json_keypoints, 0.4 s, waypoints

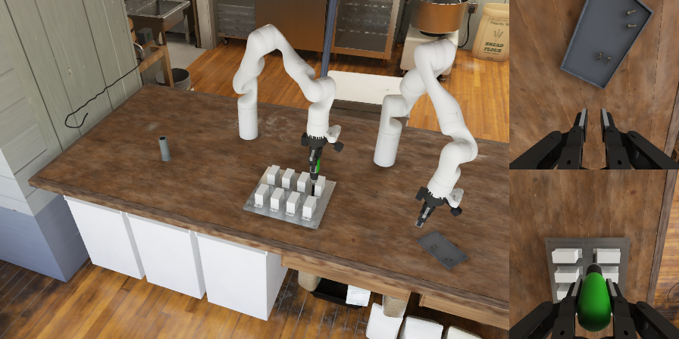R 456 102 216, 0 0 -100, 100 -2 0, 34. L 484 506 90, 2 -16 -99, 98 -20 5, 19. Camera 1689 368 1190, -72 -30 -62, -36 93 -3
{"right": {"points": [456.7, 101.6, 335.9, 429.3, 102.6, 216.0, 483.6, 101.4, 215.9]}, "left": {"points": [482.1, 525.5, 208.1, 503.3, 502.2, 90.6, 465.2, 510.1, 88.7]}}

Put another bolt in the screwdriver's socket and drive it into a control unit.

{"right": {"points": [456.8, 101.8, 337.1, 434.5, 103.2, 217.1, 479.0, 102.0, 217.1]}, "left": {"points": [493.5, 543.4, 204.5, 512.9, 540.7, 84.5, 474.8, 532.8, 84.8]}}
